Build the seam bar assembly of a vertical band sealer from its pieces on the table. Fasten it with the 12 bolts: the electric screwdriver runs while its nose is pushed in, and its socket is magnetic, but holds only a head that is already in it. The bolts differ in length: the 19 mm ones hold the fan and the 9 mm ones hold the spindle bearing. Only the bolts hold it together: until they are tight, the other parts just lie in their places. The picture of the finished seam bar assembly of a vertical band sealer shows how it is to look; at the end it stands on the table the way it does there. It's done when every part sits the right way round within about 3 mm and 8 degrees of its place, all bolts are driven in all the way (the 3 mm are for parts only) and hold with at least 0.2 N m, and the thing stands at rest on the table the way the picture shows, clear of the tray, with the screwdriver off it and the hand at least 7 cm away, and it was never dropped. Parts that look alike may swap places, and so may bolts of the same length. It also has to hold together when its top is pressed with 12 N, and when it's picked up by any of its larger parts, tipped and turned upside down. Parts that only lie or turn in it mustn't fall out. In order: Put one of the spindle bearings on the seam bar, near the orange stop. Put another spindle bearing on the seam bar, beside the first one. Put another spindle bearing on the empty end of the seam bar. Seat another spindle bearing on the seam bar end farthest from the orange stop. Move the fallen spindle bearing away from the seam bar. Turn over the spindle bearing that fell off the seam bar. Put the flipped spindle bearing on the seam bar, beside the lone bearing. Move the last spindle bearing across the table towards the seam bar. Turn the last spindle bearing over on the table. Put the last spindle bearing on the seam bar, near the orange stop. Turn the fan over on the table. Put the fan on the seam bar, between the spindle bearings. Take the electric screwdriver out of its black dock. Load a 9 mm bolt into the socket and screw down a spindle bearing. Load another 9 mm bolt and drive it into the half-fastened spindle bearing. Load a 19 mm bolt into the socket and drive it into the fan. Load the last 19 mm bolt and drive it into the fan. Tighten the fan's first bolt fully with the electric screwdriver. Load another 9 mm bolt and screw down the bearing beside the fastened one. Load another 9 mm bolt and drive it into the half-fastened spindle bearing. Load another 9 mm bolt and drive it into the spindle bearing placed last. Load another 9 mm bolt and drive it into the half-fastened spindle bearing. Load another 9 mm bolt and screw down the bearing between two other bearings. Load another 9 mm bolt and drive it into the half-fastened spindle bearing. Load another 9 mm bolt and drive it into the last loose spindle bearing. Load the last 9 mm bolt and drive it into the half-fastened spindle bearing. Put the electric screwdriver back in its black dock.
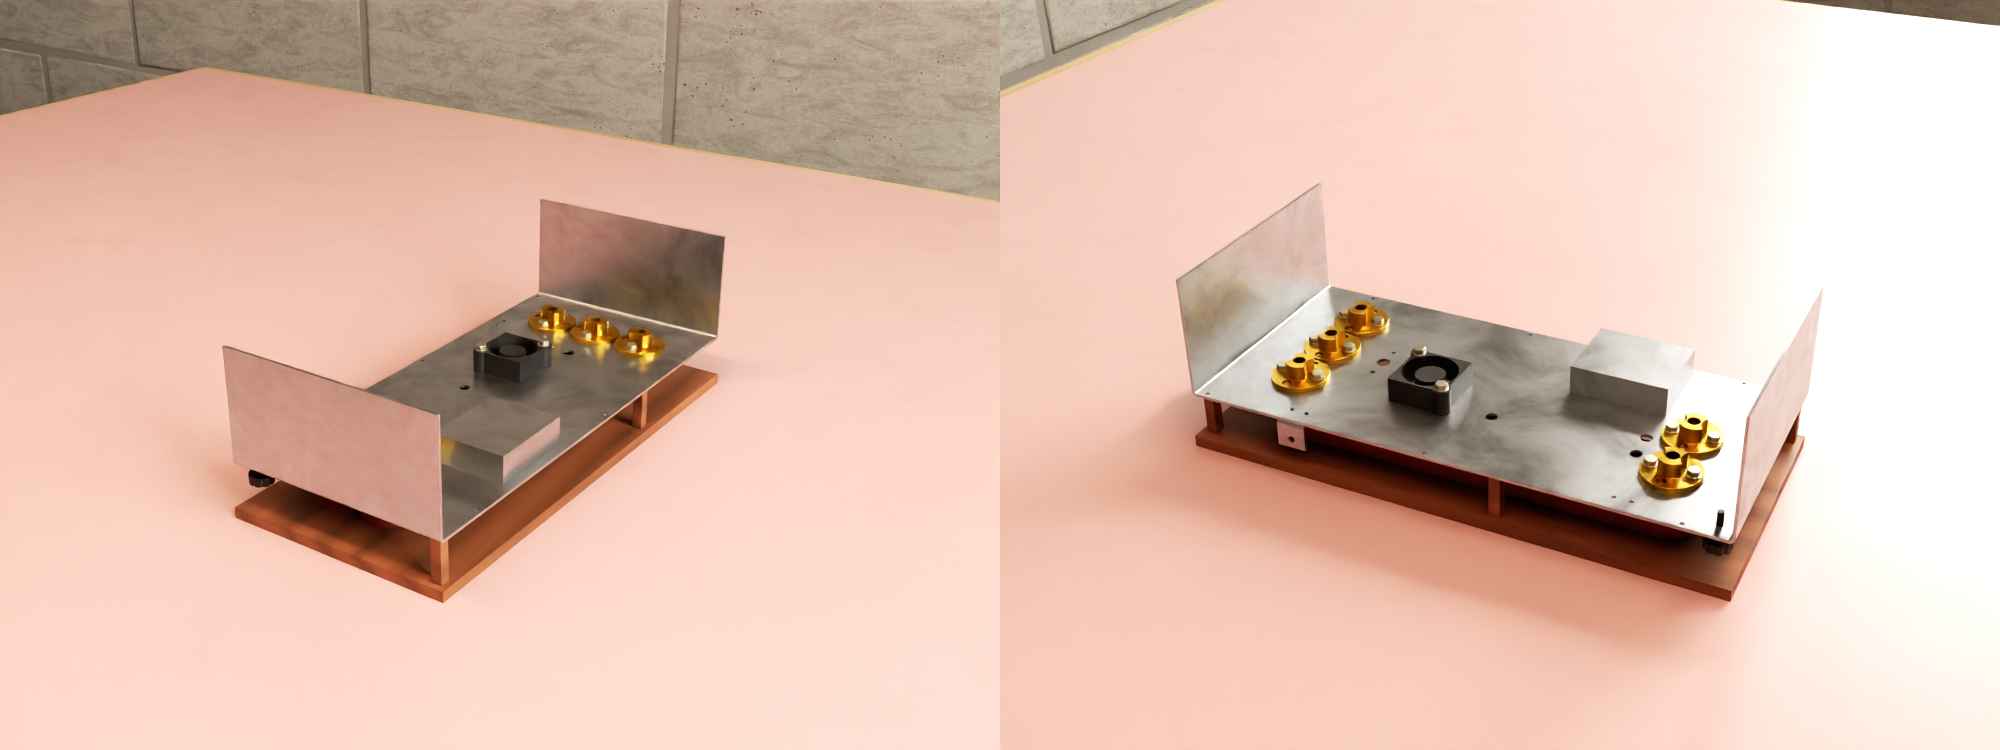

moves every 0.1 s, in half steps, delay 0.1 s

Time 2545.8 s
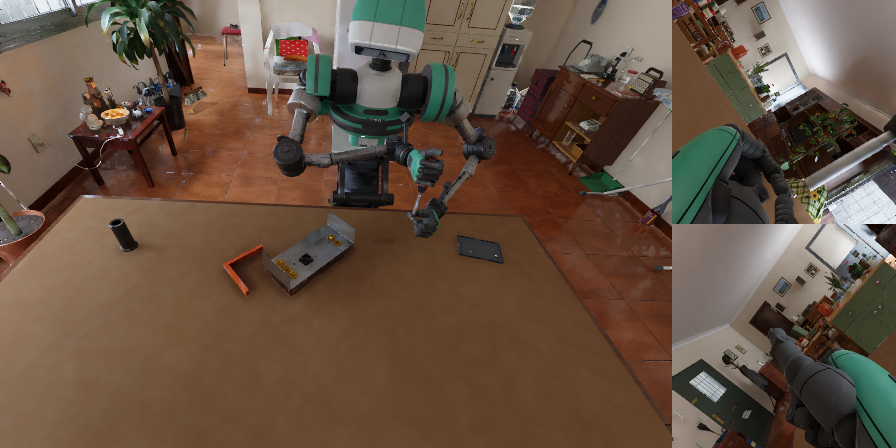C542 R590606422589491456455487412000t565595580i521536568m505532557r488529553l473535566e477631464 L574657427408476469467507594000t518461606i519448607m507457570r490459563l479461557e657643526

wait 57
Lm500500501
L501496503498494496500t500497499i500503499m500499500r500500499l500499499
L502492504496488492500t501496498i501504498m500500497r499500497l501499498
L504492505497488493500t500496498l501499498
L502490501t500496498i501504498m500500497r500500497l501499498
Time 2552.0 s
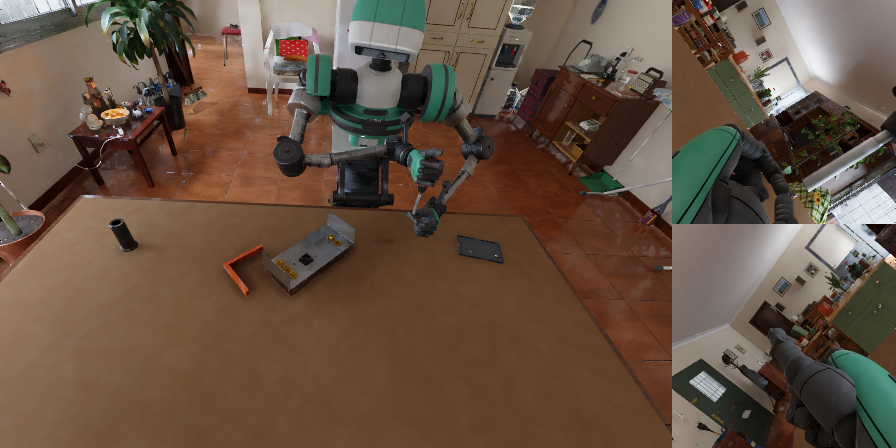C542 R590606422589491456455488412000t565595580i521536568m505532557r488529553l473535566e477631464 L574656427409477466464509593000t518461606i519448607m507456569r490459562l479460556e656644528

L500492500m500500497r500499497l500500498
L498492499m500500497l500500498
L500494500r500499497l500500498
L500494500m500499498l500499498
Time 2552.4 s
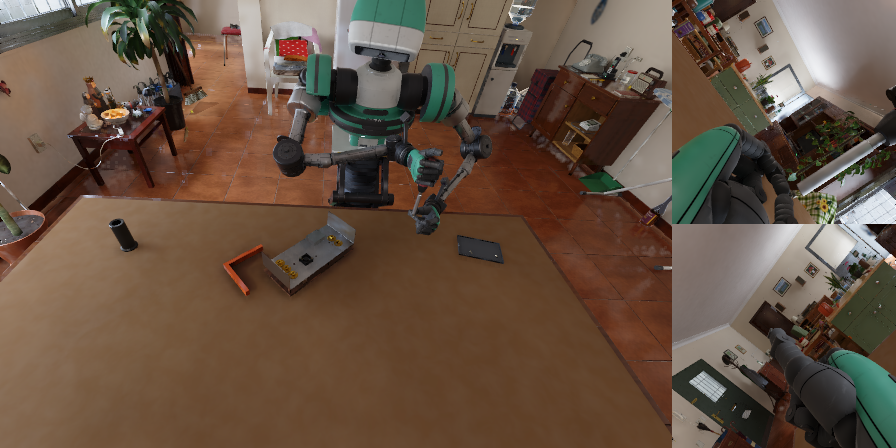C542 R590606422589491456455487412000t565595580i521536568m505532557r488529553l473535566e477631464 L574655427409479464461509592000t518461606i520448608m507457565r490458558l479460553e655644530

L499494502r500499498
Lm500499499l500499499
L500496500
hold
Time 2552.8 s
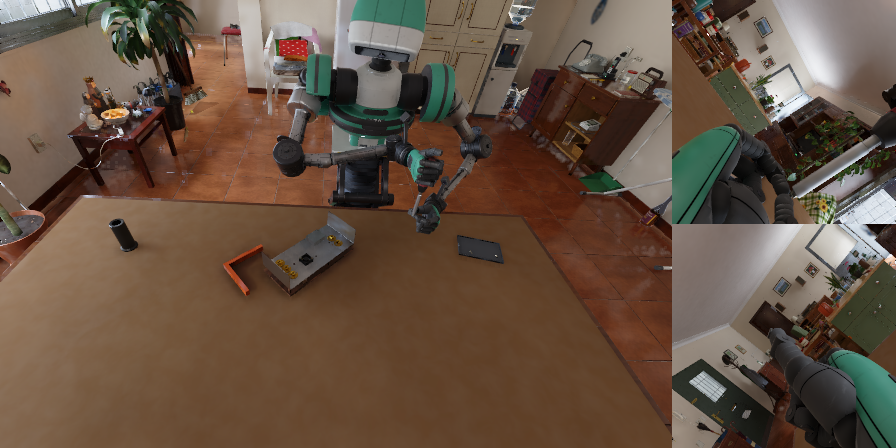C542 R590606422589491456455487412000t565595580i521536568m505532557r488529553l473535566e477631464 L574654427409479464461510592000t518461606i520448608m507456563r490457556l478458551e655644530

L500498500500494500500
L500498500500486500500
L499498502500486500500
L497498501t501496498
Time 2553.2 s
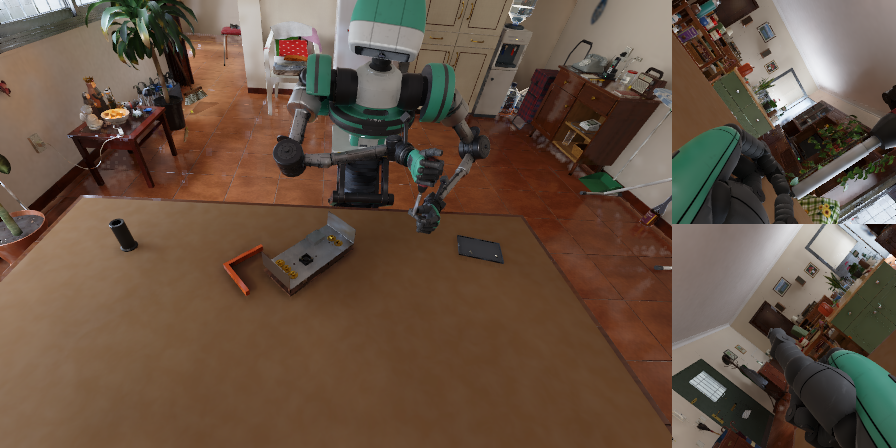C542 R590606422589491456455487412000t565595580i521536568m505532557r488529553l473535566e477631464 L574653426411479460458509590000t518461606i520448608m507455563r490457556l478458551e653646532

L497498501498506499500
L500500500500514500500
L502500501500520500500
L502500501500520500500
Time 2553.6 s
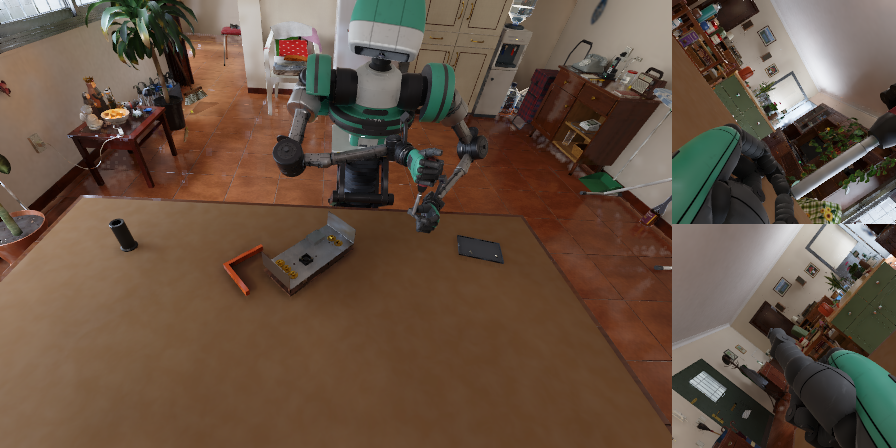C542 R590606422589491456455487412000t565595580i521536568m505532557r488529553l473535566e477631464 L574653427410479462459510591000t518461606i520448608m507455563r490457556l478458551e654645531

L503498502500514500500
L503498502
L502498501500496500500
R500498500499498502500 L500498500498486499500
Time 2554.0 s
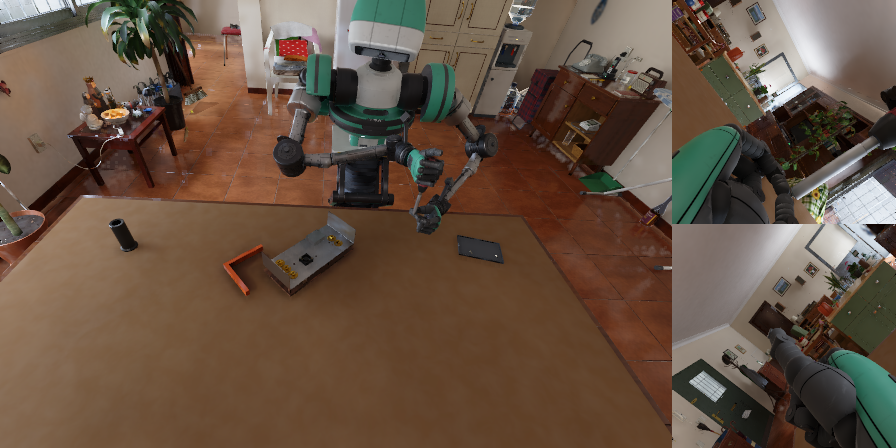C542 R590606422589491456455488412000t565595580i521536568m505532557r488529553l473535566e477631464 L575653427407479470468509594000t518461606i520448608m507455563r490457556l478458551e658641526

hold
L497500501500494500500
hold
Li500505497
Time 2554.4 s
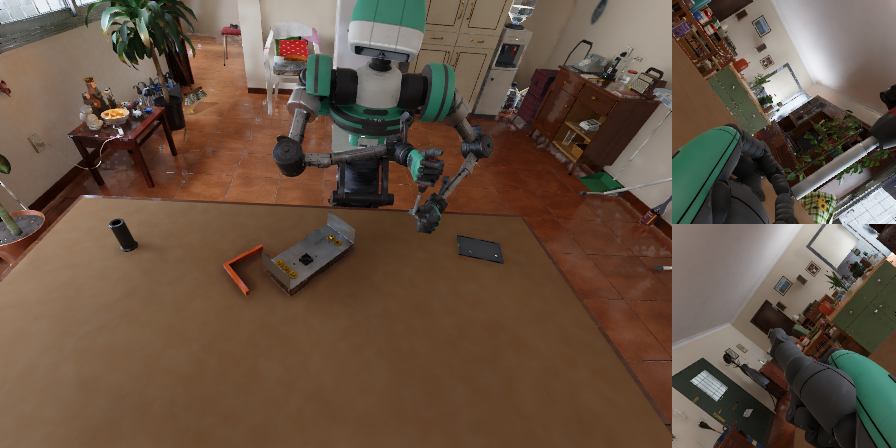C542 R590606422589491456455487411000t565595580i521536568m505532557r488529553l473535566e477631464 L574653427409479465462510592000t518461606i520448608m507455563r490457556l478458551e656643529

hold
hold
hold
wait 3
Lt500497499i501504498
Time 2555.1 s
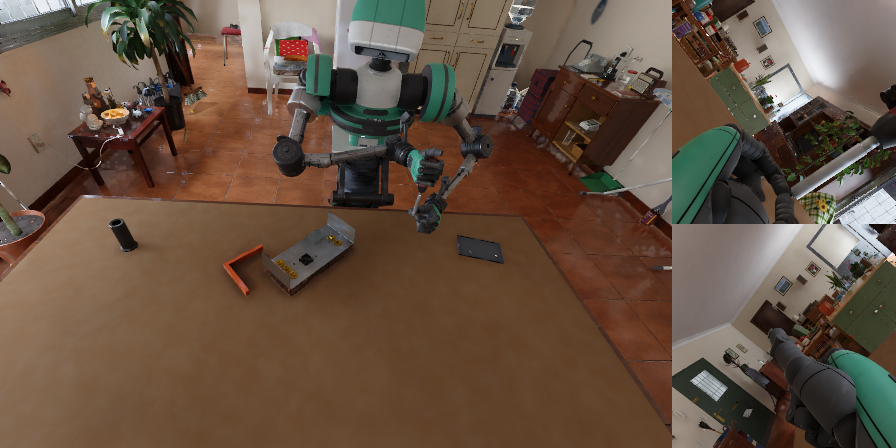C542 R590606422590491456455487411000t565595580i521536568m505532557r488529553l473535566e477631464 L574653427409479464462510592000t518461606i519448608m507455563r490457556l478458551e656644530

Lt500498499i501503498m500500501r500500501l501500501
L500498500i501502498m500500502r500501502l501501501
Lt499499500m500500503r500501503l501501502
L501496503i500502499m500501503r500501503l500501502
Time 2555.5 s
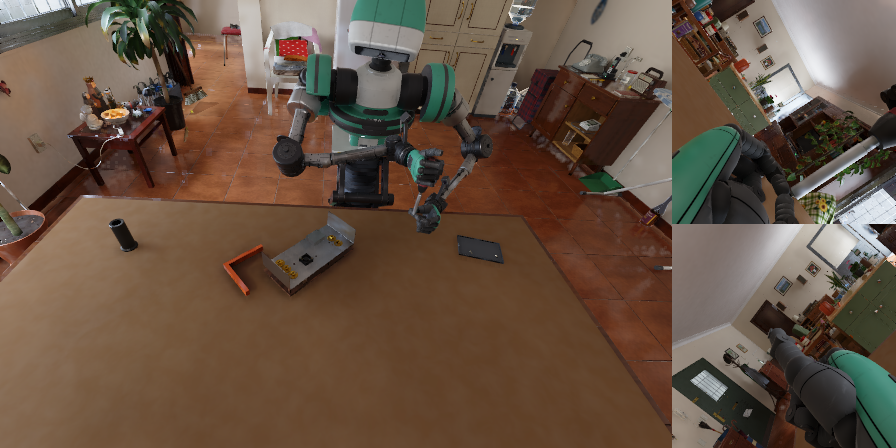C542 R590606422590491456455487411000t565595580i521536568m505532557r488529553l473535566e477631464 L574653427409479464462510592000t518461606i520448608m507455564r490458557l479458552e656644530

L499496502t500499500m500501503l500501502
Li500501499m500500503r500500502l500501502
Lr500500502
L500500500l501500502
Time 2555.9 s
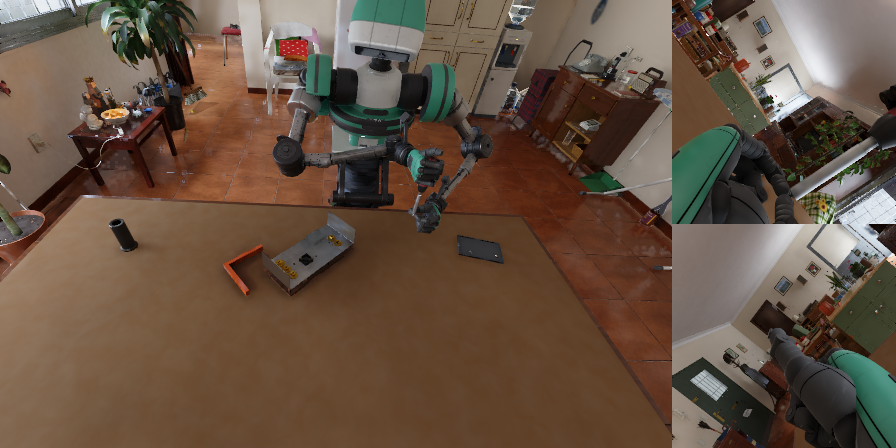C542 R590606422590491456456487411000t565595580i521536568m505532557r488529553l473535566e477631464 L574653427409479464462510592000t518461606i519448608m507456568r490459560l478460554e656644530

L500502500m500500501
L499506502r500501501
L499508502m500500501
L499510502
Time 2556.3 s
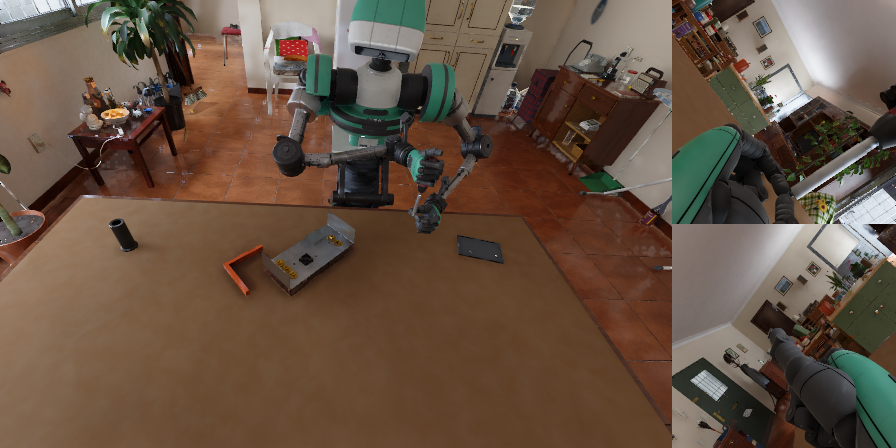C542 R590606422590491456456487411000t565595580i521536568m505532557r488529553l473535566e477631464 L574653427409479464462510592000t518461606i519448607m507456569r490459562l479460556e656644530

L500508500
L500506500i500501500
Lm500500501r500500501
L499502502
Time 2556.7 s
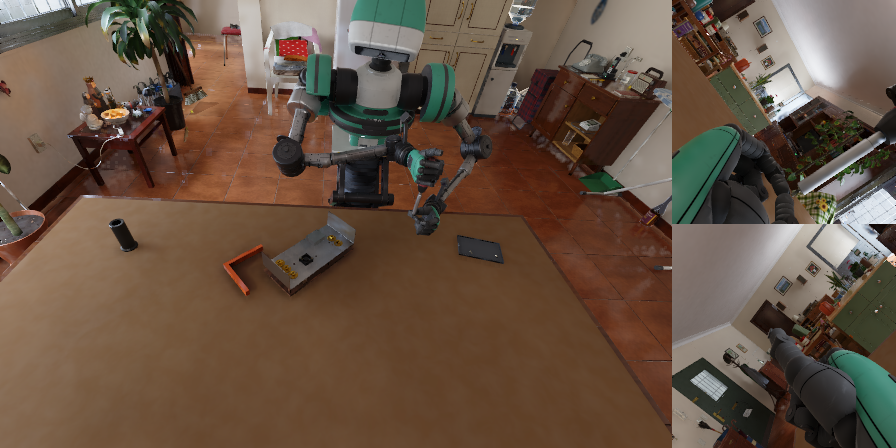C542 R590606422590491456455487411000t565595580i521536568m505532557r488529553l473535566e477631464 L574655427409479464462510592000t518461606i519448607m507456570r490460562l479460556e655644529

hold
L500498500i500501500
hold
hold
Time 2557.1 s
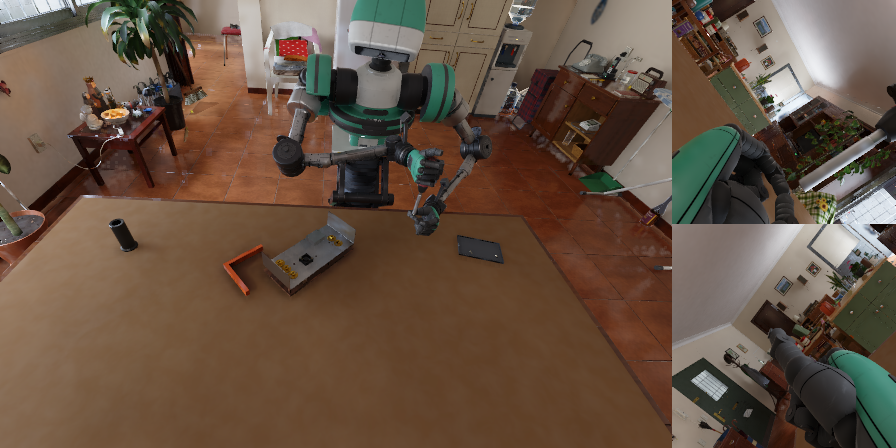C542 R590606422590491456456487411000t565595580i521536568m505532557r488529553l473535566e477631464 L574655427409479464462510592000t518461606i519449607m507456571r490460563l479460556e655644529

hold
hold
hold
hold
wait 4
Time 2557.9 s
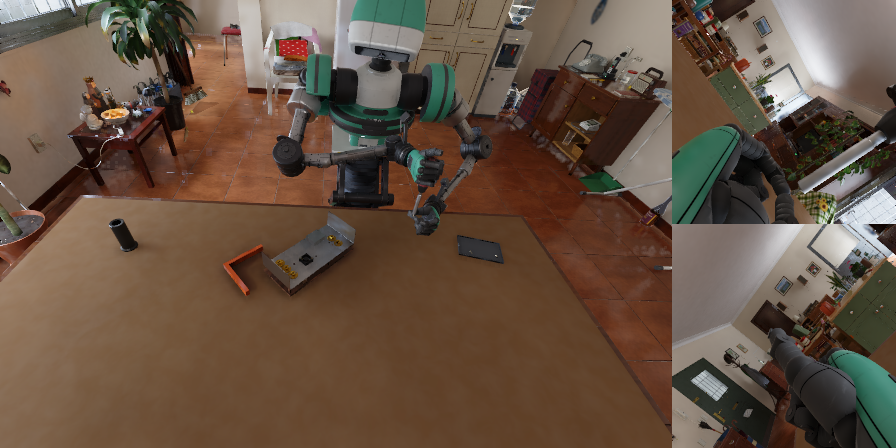C542 R590606422590491456456487411000t565595580i521536568m505532557r488529553l473535566e477631464 L574655427409479464462510592000t518461606i519449608m507456571r490460563l479460556e655644529

hold
hold
hold
hold
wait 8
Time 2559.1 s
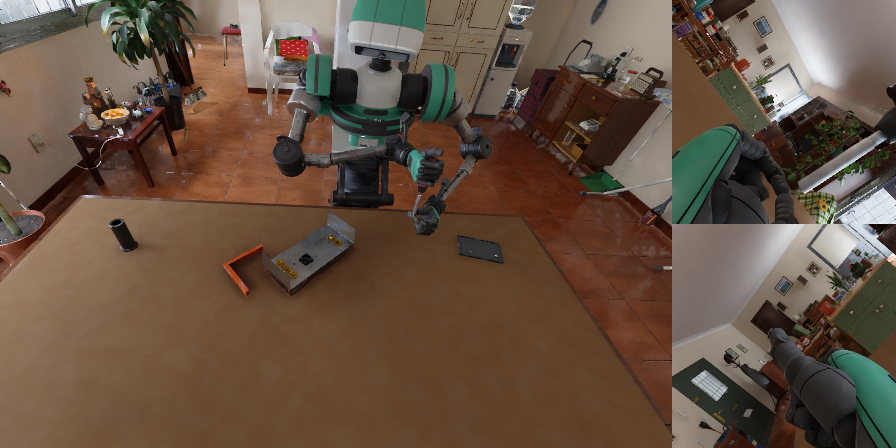C542 R590606422590491456456487411000t565595580i521536568m505532557r488529553l473535566e477631464 L574655427409479464462510592000t518461606i519449608m507456571r490460563l479460556e655644529

hold
hold
hold
hold
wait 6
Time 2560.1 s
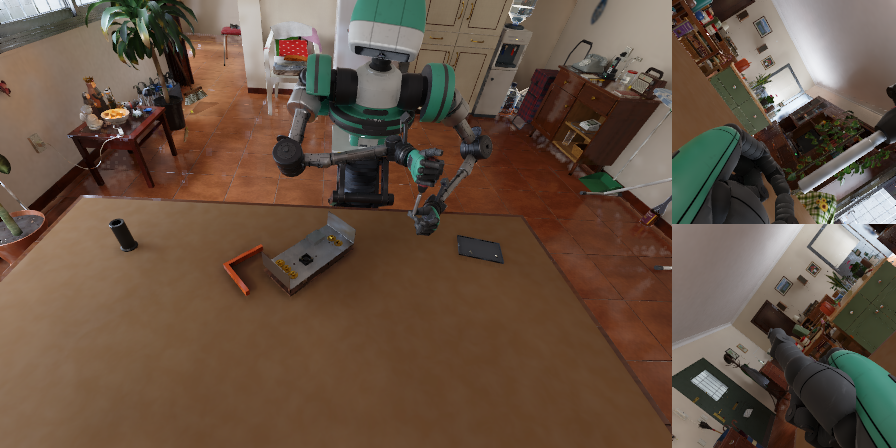C542 R590606422590491456456487411000t565595580i521536568m505532557r488529553l473535566e477631464 L574655427409479464462510592000t518461606i519449608m507456571r490460563l479460556e655644529

hold
hold
hold
hold
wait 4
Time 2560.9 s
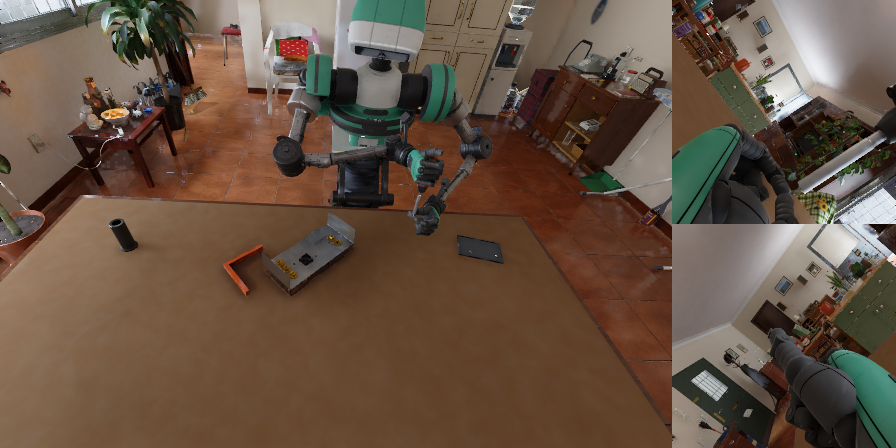C542 R590606422590491456456487411000t565595580i521536568m505532557r488529553l473535566e477631464 L574655427409479464462510592000t518461606i519449608m507456571r490460563l479460556e655644529

hold
hold
hold
hold
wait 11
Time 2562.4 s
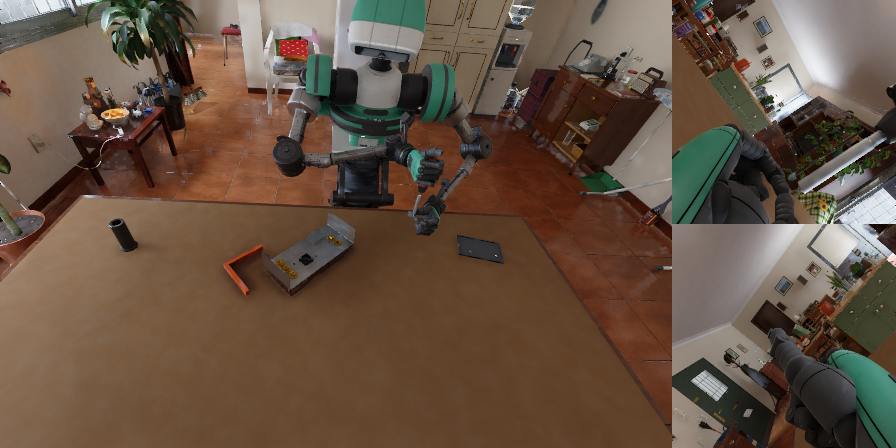C542 R590606422590491456456487411000t565595580i521536568m505532557r488529553l473535566e477631464 L574655427409479464462510592000t518461606i519449608m507456571r490460563l479460556e655644529

hold
hold
hold
hold
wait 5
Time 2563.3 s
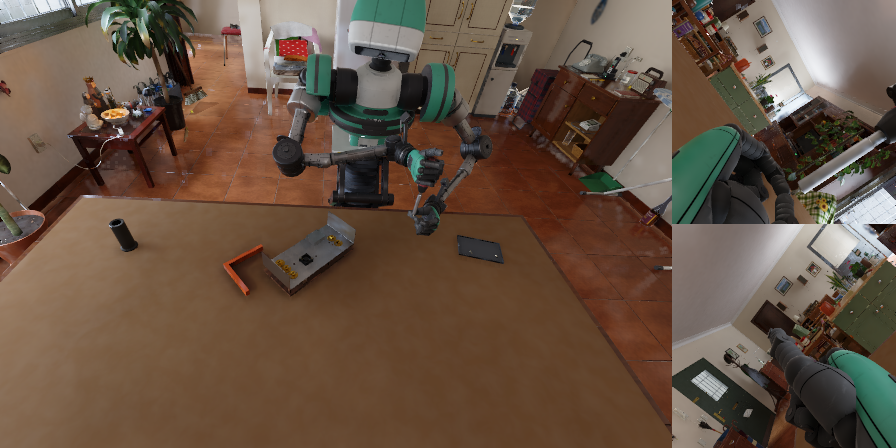C542 R590606422590491456456487411000t565595580i521536568m505532557r488529553l473535566e477631464 L574655427409479464462510592000t518461606i519449608m507456571r490460563l479460556e655644529

hold
hold
hold
hold
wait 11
